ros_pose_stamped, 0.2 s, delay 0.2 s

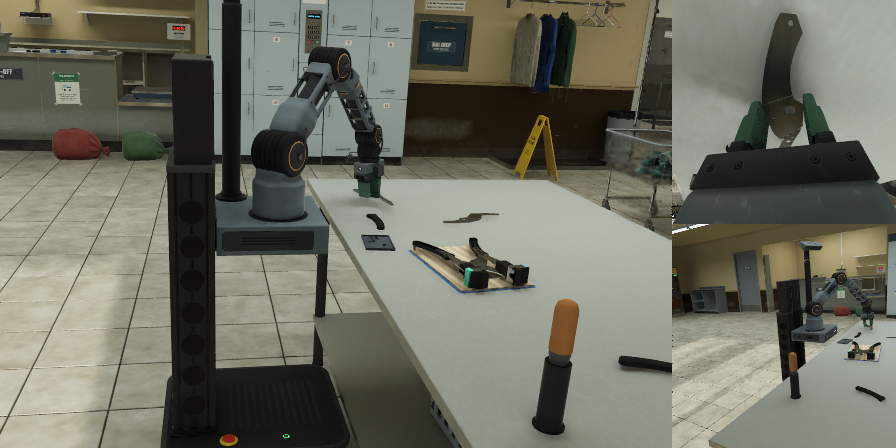R 397 357 40, 9 1 -100, 78 62 7, 45. Base. Camera -130 -1702 567, 19 94 -29, 98 -18 5
pose: {position: {x: 0.3968, y: 0.3566, z: 0.0397}, orientation: {x: 0.436, y: 0.899, z: 0.021, w: 0.037}}
gripper: {position: 0.0446}
base: {forward: 0.0000, left: 0.0000, turn_left: 0.000}

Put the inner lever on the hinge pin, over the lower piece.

pose: {position: {x: 0.4143, y: 0.2624, z: 0.0545}, orientation: {x: 0.616, y: 0.787, z: 0.038, w: 0.030}}
gripper: {position: 0.0350}
